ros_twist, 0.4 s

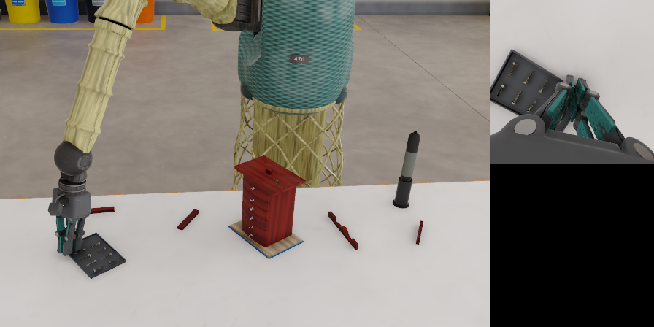R 795 -565 25, 20 -10 -98, -47 -88 0, 6. Base. Camera 1823 -93 854, -87 -4 -49, -6 100 3

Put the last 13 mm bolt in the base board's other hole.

twist: {linear: {x: -0.002, y: 0.007, z: 0.027}, angular: {x: 0.00, y: 0.00, z: 0.00}}
gripper: {position: 0.003}
cmd_vel: {linear: {x: 0.000, y: 0.000}, angular: {z: 0.000}}
